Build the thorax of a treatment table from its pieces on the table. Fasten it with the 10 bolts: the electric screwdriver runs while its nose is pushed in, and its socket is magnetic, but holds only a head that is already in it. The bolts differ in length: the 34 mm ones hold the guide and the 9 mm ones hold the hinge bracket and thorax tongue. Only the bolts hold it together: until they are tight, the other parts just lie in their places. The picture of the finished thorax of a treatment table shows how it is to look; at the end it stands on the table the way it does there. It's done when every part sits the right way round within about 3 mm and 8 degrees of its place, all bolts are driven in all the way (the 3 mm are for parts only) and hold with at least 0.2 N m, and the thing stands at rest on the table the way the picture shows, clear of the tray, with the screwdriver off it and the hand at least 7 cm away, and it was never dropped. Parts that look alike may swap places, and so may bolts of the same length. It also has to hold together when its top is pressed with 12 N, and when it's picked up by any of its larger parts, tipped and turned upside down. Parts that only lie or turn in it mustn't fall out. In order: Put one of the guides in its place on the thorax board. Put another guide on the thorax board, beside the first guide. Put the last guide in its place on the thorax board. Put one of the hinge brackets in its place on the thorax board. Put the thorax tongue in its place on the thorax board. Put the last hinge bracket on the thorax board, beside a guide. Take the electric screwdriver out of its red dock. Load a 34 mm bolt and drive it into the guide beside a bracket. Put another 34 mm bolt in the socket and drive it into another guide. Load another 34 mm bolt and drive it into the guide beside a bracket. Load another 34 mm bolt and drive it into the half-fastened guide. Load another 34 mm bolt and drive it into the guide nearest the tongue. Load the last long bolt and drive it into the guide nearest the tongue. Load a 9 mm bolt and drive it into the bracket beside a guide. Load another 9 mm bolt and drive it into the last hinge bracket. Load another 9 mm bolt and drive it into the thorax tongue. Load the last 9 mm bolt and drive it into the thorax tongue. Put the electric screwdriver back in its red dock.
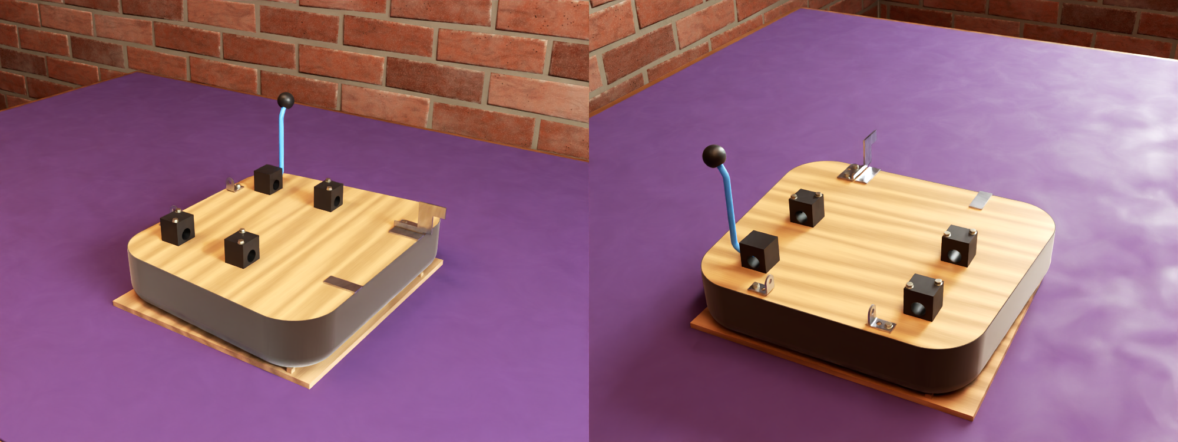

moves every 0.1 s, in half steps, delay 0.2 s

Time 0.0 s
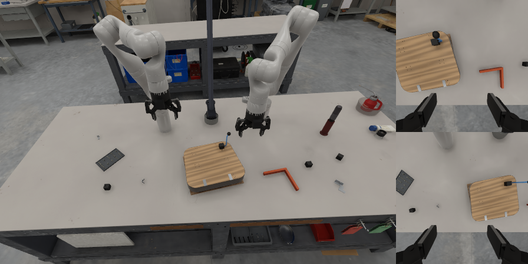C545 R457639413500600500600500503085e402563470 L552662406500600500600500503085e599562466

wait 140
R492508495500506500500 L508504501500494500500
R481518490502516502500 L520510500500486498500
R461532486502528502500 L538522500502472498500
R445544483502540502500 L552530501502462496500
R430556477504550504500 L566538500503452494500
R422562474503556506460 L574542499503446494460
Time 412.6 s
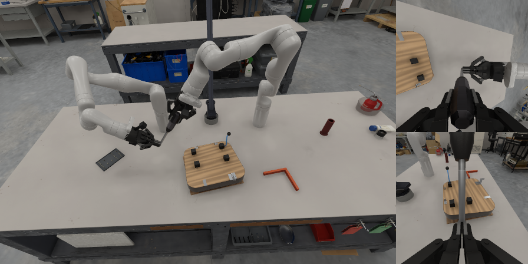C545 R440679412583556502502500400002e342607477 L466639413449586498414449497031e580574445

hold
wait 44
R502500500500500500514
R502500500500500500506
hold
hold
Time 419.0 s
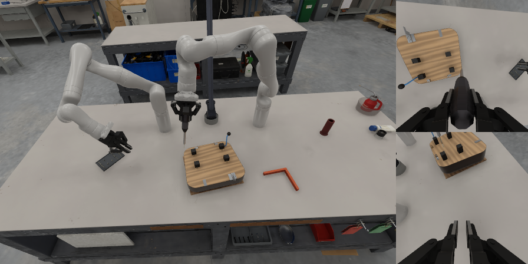C545 R395694416556583501478516404015e349594487 L478647421490600499401490497031e558575453

R402542517509520533500 L502516500
R402540513507522533500
R403544511505522533500e515486491
R402546513505522533500
R404546515503522532500
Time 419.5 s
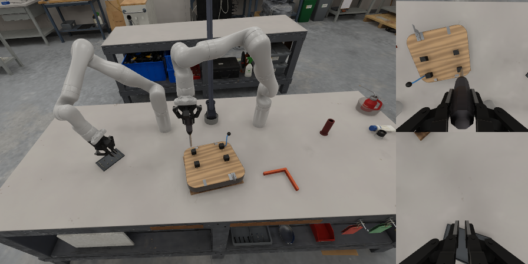C545 R368706420532595501456516411011e354589486 L480653423499600499400499497031e554576454

R406542513501520530500
R421538508499516526500
R441536506500514520500
R467530505501508514500
R488526503
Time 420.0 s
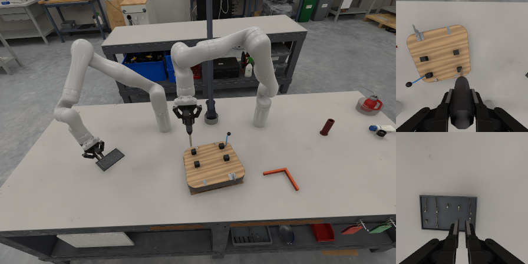C545 R344717423506600500438504422011e356588482 L480653423499600499400499497031e554576454

R498516500
hold
R502500498
hold
hold
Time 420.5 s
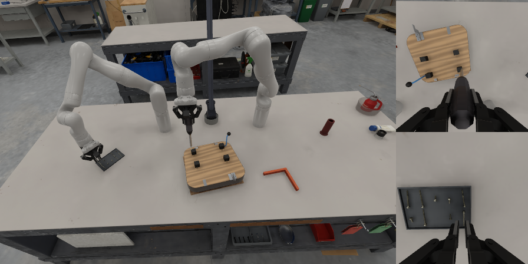C545 R339723424500600501435501424011e356589479 L480653423499600499400499497031e554576454

hold
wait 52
R500506500 L502504500
R500514498 L502510502
R500522498 L502512502
R500522498 L502510502
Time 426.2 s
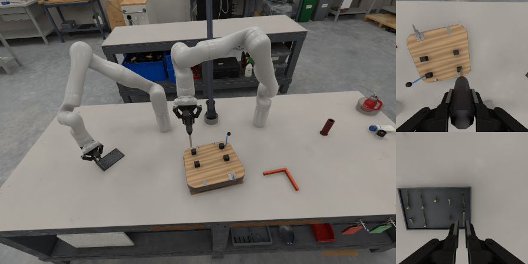C545 R339723424500600501435501424011e356589479 L480653423499600499400499497031e554576454

R500520500 L502508502
R500514500
R500508500
hold
R500502500
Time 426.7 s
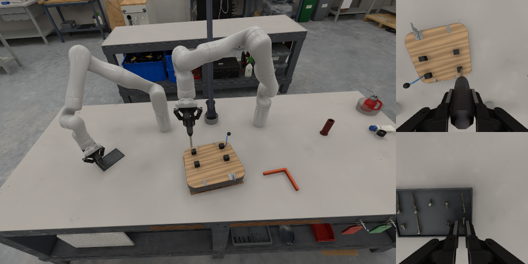C545 R339728424500600501435501424011e354591476 L481656423499600499400499497031e555576454

R500502500500500500497
hold
hold
hold
hold
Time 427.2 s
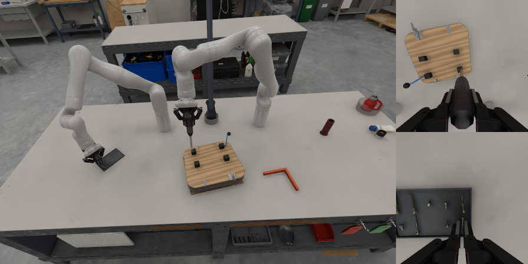C545 R339728424500600500435500424005e354591476 L481656424499600499400499497031e555576454

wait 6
L500500500
R502502498 L500502498
R504502496 L500506498
R504504496 L502508500
R502504496 L502508502
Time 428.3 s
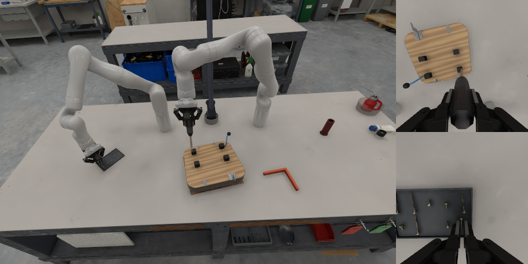C545 R339728424500600501435500424005e354591476 L480657423499600499400499497031e555576454

L500506500
L500504500
hold
hold
hold
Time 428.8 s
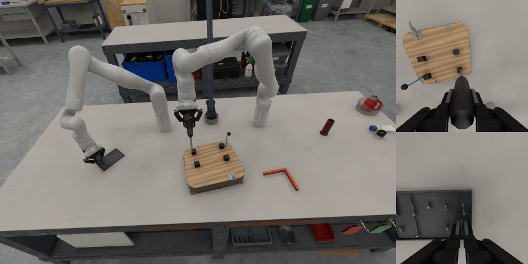C545 R340729423500600501435500424005e354592475 L481659423499600499400499497031e555576454

R500504500500500500495
hold
hold
hold
hold
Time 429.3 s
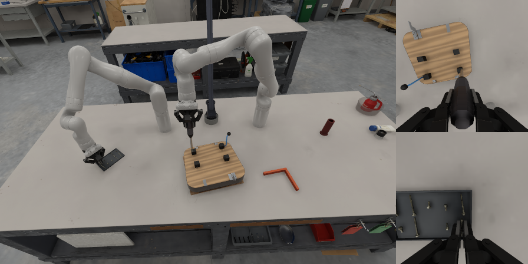C545 R340729423500600501435500424004e354592475 L481659423499600499400499497031e555576454

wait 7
L500504500
L500510500
L500516500500500498500
L498516500
L498512502
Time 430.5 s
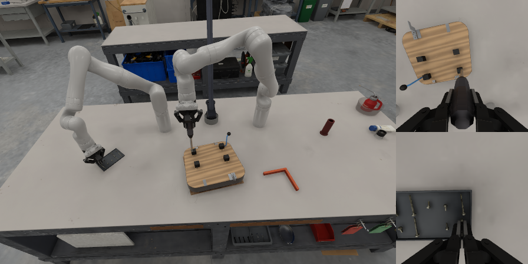C545 R340729423500600500435500424002e354592475 L481660424499600499400499497031e555576454

L500504502
hold
hold
hold
hold
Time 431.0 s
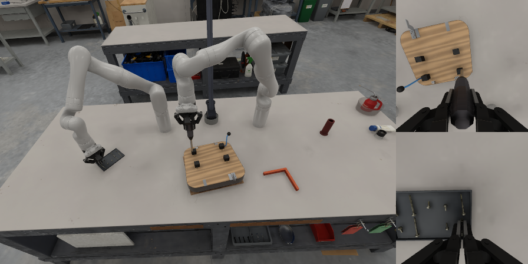C545 R340729423500600500435500424002e354592475 L481663424500600499400500497031e554577454

hold
hold
hold
hold
L500498498
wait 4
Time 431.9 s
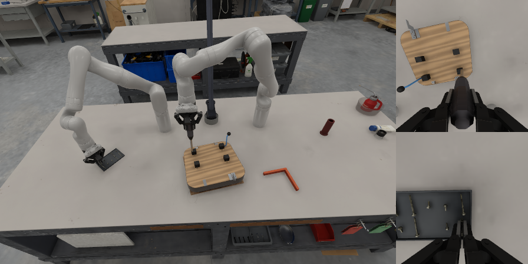C545 R340729423500600500435500424002e354592475 L481663423500600499400500497031e554577453

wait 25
R502502500 L500502500
R502498500 L500506500
R502494500 L502512502
R500488500e499498512 L504514502
R500480500 L504516502
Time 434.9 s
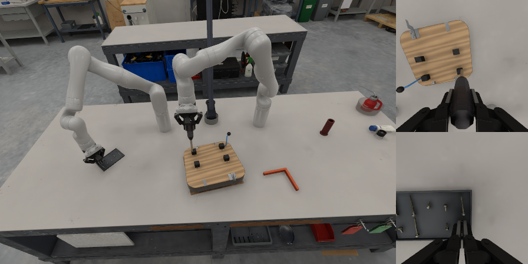C545 R340729423500600501435500424002e354592475 L481664423500600499400500497031e554577453

R500472498
R516460498501496494500
R540452498499492486500
R571452495500484480500
R593456491499480474500 L504512500
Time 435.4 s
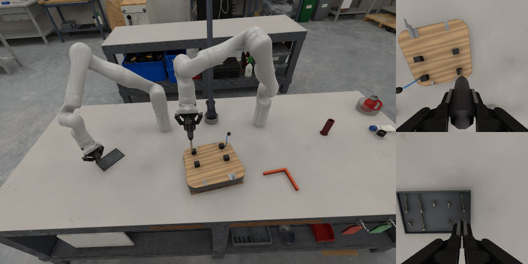C545 R341722423501600500436501423002e355589479 L481664424499600498400499497031e555576454

R604464486499478468500
R600468486497478466500
R602470484495478465500
R606470482493478467500
R608466482493478467500
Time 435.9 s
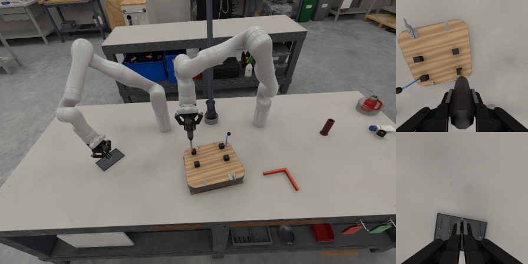C545 R361712420521598501449511414002e355588483 L481664424498600498400498497031e555576454

R610464485493478467500e472532499 L504512498
R610462487491478467500
R612462489489480467500
R608458486487482467500
R606458484487482467500 L502514500
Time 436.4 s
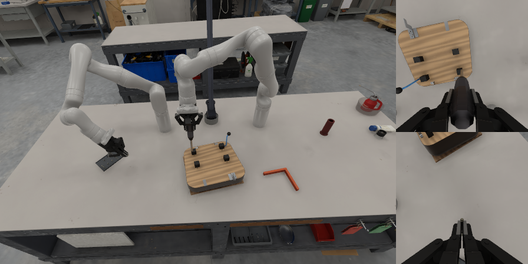C545 R392702416549587502474517405002e349595483 L481664424498600498400498497031e555576454

R606460484485482466500
R610462487485482466500
R602466486485486468500
R590470489485488472500
R569470493488492479500 L504514500
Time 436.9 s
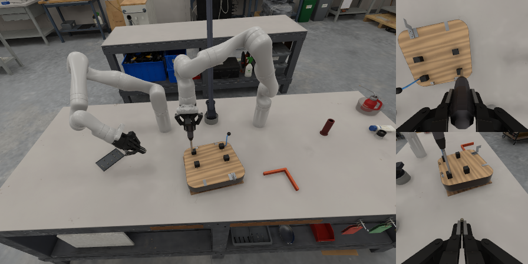C545 R418692412570572502493510401002e343604480 L481665423498600498400498497031e555576454

R554468499493494485500
R534470501 L504514502
R520476502498500496500 L502514502
R508486501
R502496500500500500500
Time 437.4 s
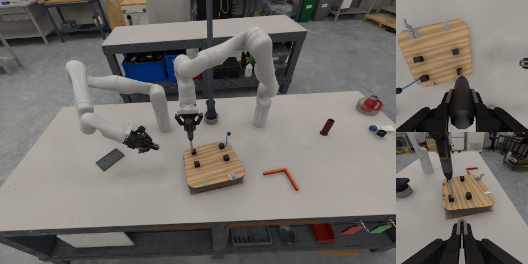C545 R437683410582557503503501400002e340611475 L481665424498600498400498497031e555576454

hold
L502514502
hold
L502514500
L502514500
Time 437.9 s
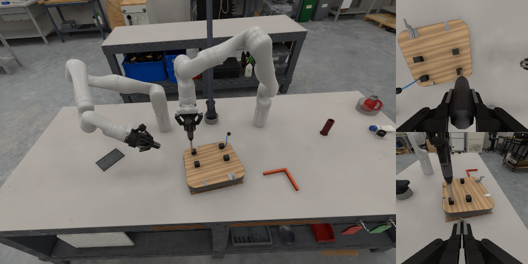C545 R439681411582557503503500400002e340610476 L481665424498600498400498497031e555576454

hold
hold
hold
hold
hold
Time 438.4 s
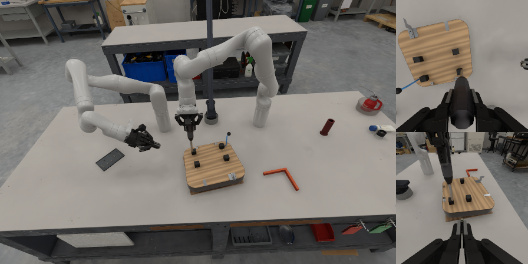C545 R439681411582557503503500400002e340610476 L481665424499600498400499497031e555576454

L502514502
hold
hold
hold
hold
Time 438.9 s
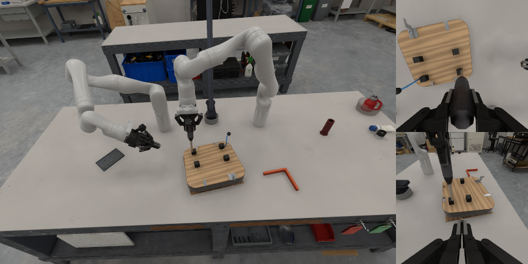C545 R439681411582557503503500400002e340610476 L481665424499600498400499497031e555576454

L502514500
hold
L502516500
hold
hold
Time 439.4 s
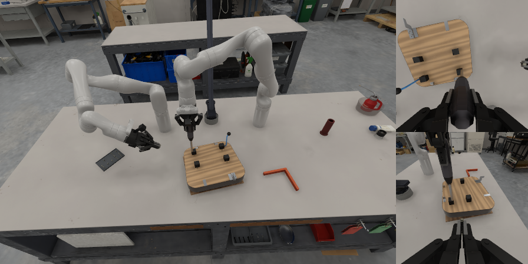C545 R439681411582557503503500400002e340610476 L481666424499600498400499497031e555576454

hold
hold
L504514500
hold
L504514500
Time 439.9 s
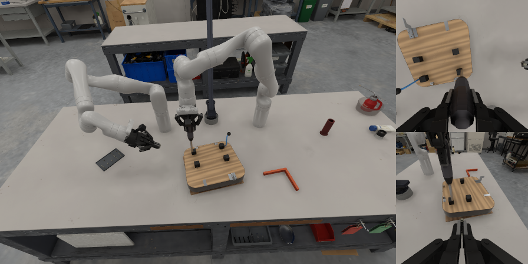C545 R439681411582557503503500400002e340610476 L481666424499600498400499497031e555576454

hold
L504516500
hold
hold
L504516502
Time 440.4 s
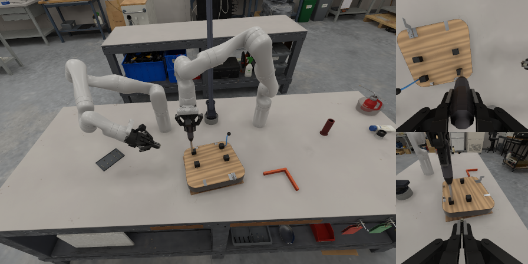C545 R439681411582557503503500400002e340610476 L481666424498600498400498497031e555576453

hold
hold
L504516500
hold
hold
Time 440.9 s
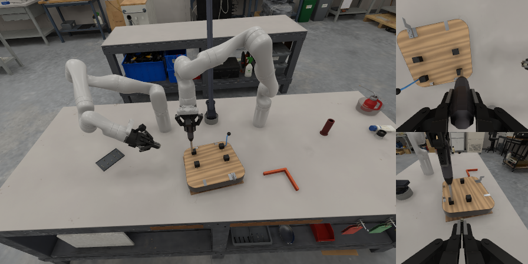C545 R439681411582557503503500400002e340610476 L481666424498600498400498497031e555576454

hold
hold
hold
hold
hold
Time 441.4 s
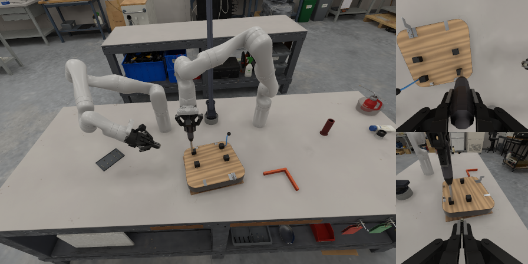C545 R439681411582557503503500400002e340610476 L481666424498600498400498497031e555576453

hold
hold
hold
L502514502
hold
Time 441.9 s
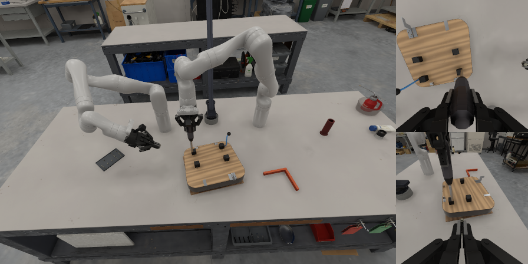C545 R439681411582557503503500400002e340610476 L481666424498600498400498497031e555576453

hold
hold
hold
hold
hold
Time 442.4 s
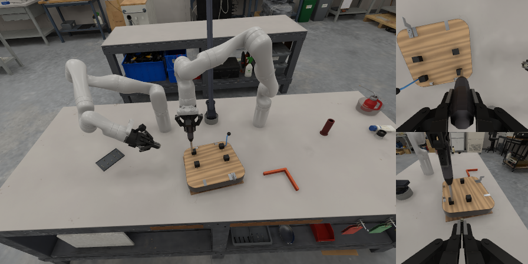C545 R439681411582557503503500400002e340610476 L481666424499600498400498496031e555576454

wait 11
L504506502
L504492500
L500470498502500502500
L495446491501500510500
L482414482500500524500
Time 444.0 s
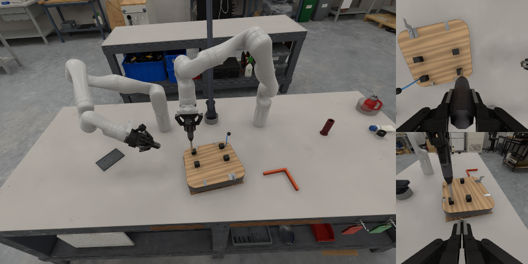C545 R439681411582557503503500400002e340610476 L481665423499600498400498497031e555576454

L471410471498500540500
L464414460499500550500
L460414458499500554500e587476498
L461434462500500546500
L465464472498500536500
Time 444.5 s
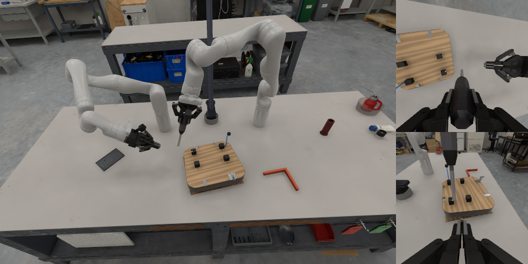C545 R439681411582557502503500400002e340610476 L474645417469595498405469497031e567571456

L471492487500500522500
L480506496
L488510503500500504500
hold
hold
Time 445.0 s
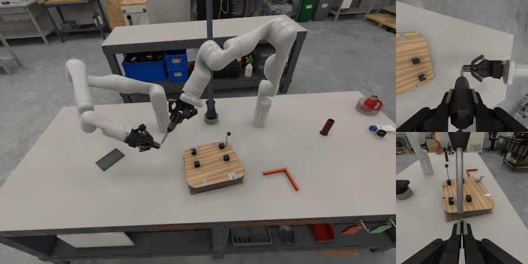C545 R439681411582557503503500400002e340610476 L467640413449586498414449498031e577569453

hold
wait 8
L500498500500500502500
hold
hold
hold
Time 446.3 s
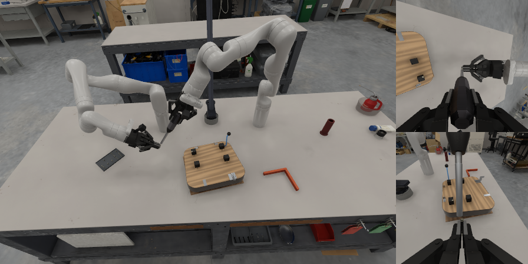C545 R439681411582557503503500400002e340610476 L467640413448585498415448498031e577569453

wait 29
R502498502
R504496502
R504494502
R502494502
hold
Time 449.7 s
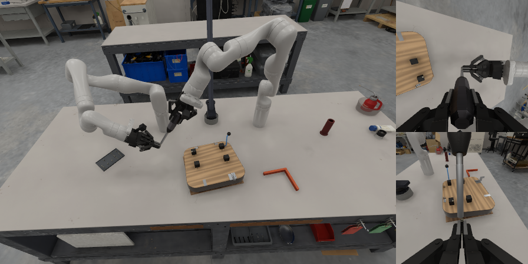C545 R439681411582557503503500400002e340610476 L467640413448585497415448498031e577569454

R500498500
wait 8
R500500502
hold
hold
hold
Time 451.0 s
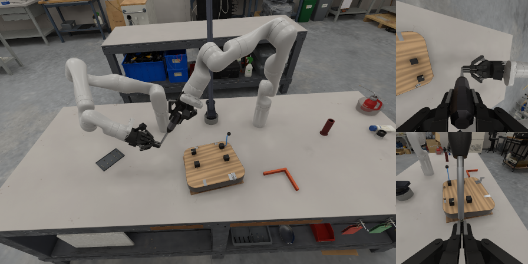C545 R440680411582557503503500400002e341609476 L467640413448585497415448498031e577569454

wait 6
R502498502
R504496502
R506494501
R506492501
R508488501
R510486503
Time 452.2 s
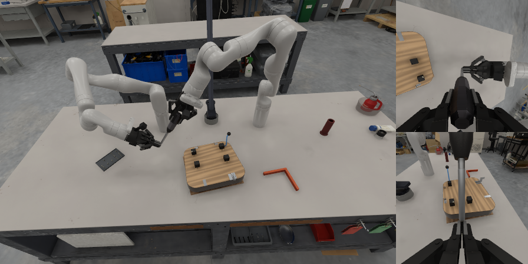C545 R440679412582557502503501400002e341608477 L467640413448585497415448498031e577569454

R512484503
R510490505
R504498502
R500504502
R498506502
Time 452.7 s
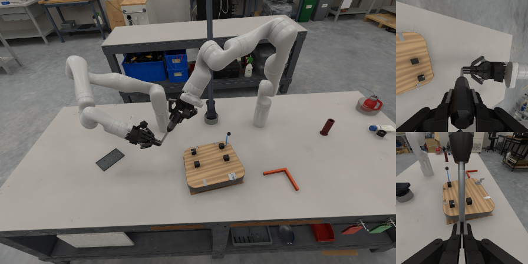C545 R441677412582558502502500400002e342606477 L467639413448585498415448498031e577569454

R500504502
hold
R502500500
hold
hold
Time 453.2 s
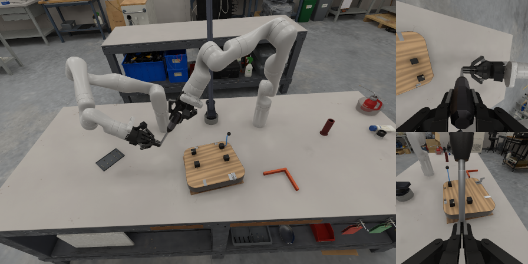C545 R440679412582557502503500400002e341608477 L467640413448585498415448498031e577569454

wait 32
R502500500500500498514
R502500500500500498506
hold
hold
R494498499
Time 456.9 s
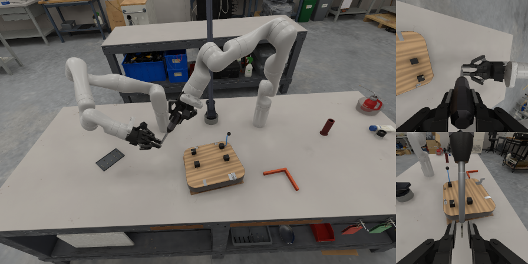C545 R441679412583556503503501400013e341608477 L467641413448585498415448498031e577569453

R480496500
R464494500502502502500
R446498501512508505500
R438504502523516508500 L504498496500500498500
R440514500535526511500 L513502491501500490500
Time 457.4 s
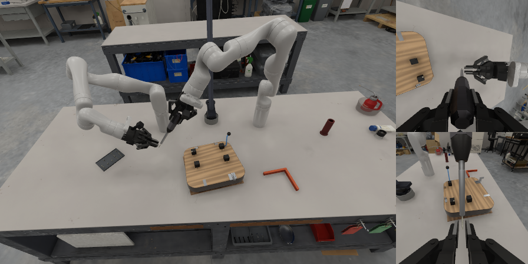C545 R437678412582557502502501400012e340608479 L467640413448585498415448498031e577569454

R454520502541532514500 L525508486500500480500
R462522502541532516500 L536514481501500472500
R464518502539532516503 L543516476501500466500
R462518502535532513503 L549518471502500460500e429530487
R464518500533532513503 L551520473500500458500
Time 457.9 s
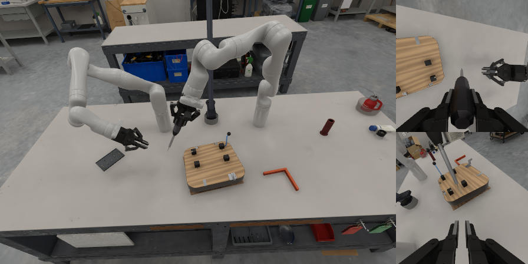C545 R422682413576565502475532409012e347598482 L473642409462593498407462498031e572571452

R464520500533532513503 L549520475500500460500e418536496
R462522502535536515503 L540528480499500466500
R455526504539542516503 L530534485501500474500
R458524502538544518495 L515532493500500484500
R456524502536546518500 L504524498
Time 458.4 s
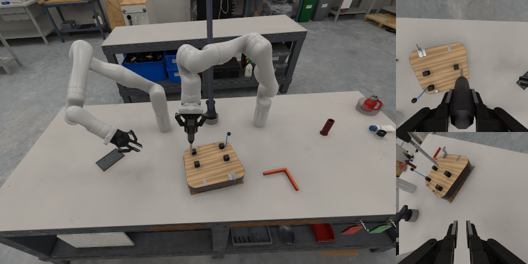C545 R412687413568574502444553436015e355589480 L485649403495600499400495497031e554580449

R454522502534546517500 L500512502
R450524501534548517500e527480487
R454524502532548517500 L500496500
R455526504532548517500
R455522504530550517500
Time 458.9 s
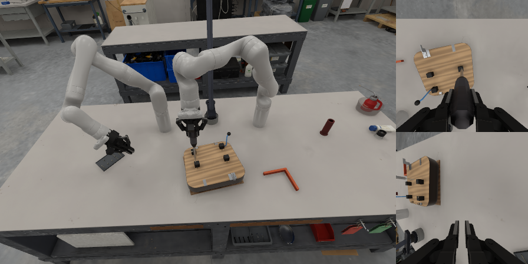C545 R399694414557582501418556486011e364582476 L486653402500600499400500497031e550582448

R452522501528552517500
R447524503526552519500
R449528503526552519500
R451526503524552518500
R454524502523554516500
